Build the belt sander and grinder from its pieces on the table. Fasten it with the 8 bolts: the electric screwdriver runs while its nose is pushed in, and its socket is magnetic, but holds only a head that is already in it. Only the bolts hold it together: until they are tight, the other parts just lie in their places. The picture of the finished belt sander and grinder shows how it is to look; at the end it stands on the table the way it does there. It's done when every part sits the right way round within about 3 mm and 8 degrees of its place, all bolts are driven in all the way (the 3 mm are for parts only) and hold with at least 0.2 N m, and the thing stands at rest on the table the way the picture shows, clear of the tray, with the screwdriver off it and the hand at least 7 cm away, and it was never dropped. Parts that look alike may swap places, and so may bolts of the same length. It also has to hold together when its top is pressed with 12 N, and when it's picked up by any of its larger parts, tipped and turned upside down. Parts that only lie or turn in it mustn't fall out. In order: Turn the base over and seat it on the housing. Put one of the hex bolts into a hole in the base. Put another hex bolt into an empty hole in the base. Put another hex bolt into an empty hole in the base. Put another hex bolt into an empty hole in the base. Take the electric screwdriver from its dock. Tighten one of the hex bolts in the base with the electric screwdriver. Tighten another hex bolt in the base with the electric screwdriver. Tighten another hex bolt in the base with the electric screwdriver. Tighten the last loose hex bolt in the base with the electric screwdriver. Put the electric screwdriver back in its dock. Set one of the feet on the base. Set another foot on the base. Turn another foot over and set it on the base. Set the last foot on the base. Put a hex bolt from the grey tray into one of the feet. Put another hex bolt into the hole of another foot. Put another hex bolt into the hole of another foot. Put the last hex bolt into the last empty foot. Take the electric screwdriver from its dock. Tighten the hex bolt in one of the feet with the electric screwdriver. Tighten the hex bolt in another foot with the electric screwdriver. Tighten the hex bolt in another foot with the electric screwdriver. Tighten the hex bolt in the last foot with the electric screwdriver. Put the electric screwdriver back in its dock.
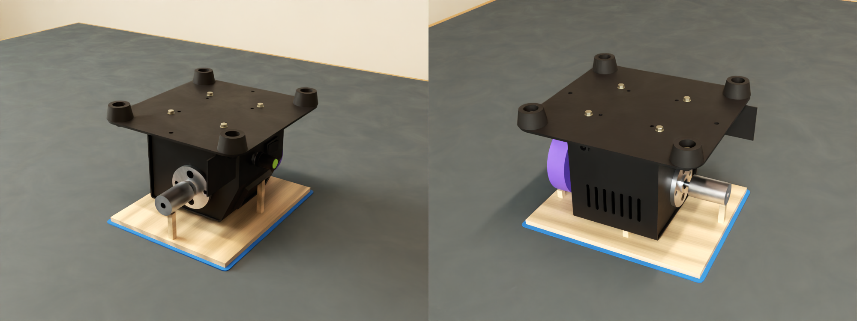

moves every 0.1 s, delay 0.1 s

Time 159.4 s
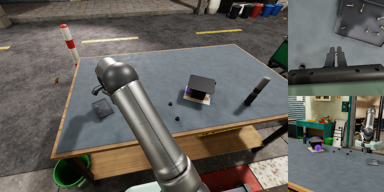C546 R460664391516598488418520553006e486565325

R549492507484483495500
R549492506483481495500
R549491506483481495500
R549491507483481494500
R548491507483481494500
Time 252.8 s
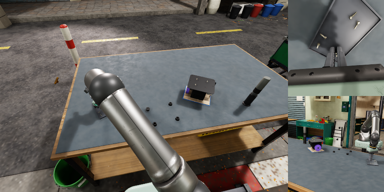C546 R441676385511599496530501595006e474570320

R519478503497506504500
R533480503494510507500
R542483502493513509500
R545486502492514510500
R545489503492515512500
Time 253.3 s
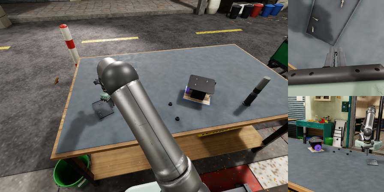C546 R456665386497599486545514588006e490559323

R544492505492516513500
R544492507493516514500
R545490508495516516500
R545490506496517517500
R545489506498517518500
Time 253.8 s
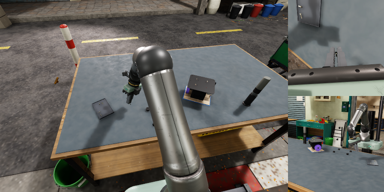C546 R481660389465591480562539568006e514553328

R544489508501517518500
R544488510503517518500
R544488512505517517500
R544488513508517516500
R545487511511517515500
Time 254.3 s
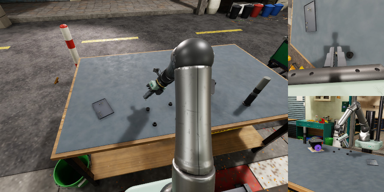C546 R506653395433574502565558549006e537549326

R547486510514518513500
R548486511516518510500
R549487512517518507500
R551487513518518503500
R552486512518518500500
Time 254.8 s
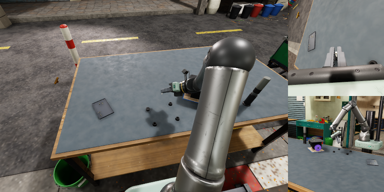C546 R533646401428553545569557544006e554546318

R553486511518518497500
R555487511517519494500
R555487511516518491500
R555488510514518489500
R554489509512517488500
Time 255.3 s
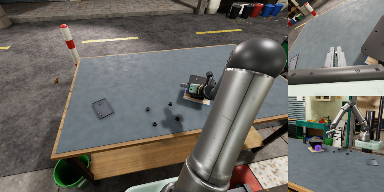C546 R564638407455538581588536532006e560544312

R553491507511516487500
R552493506508515486500
R549498505505514486500
R542509504504512487500
R532519504503510490500
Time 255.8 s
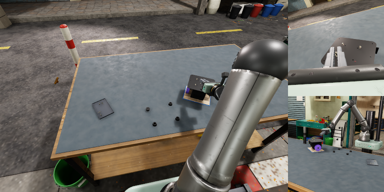C546 R593635410490531594599508508006e563546314

R518521503502506495500
R506517501
R501509500
hold
hold
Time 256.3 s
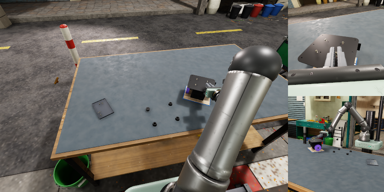C546 R600643411499529596600501501006e566551319

hold
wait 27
R500501501500500499500
R500502501
R500502501501500499500
R500502501502500499500
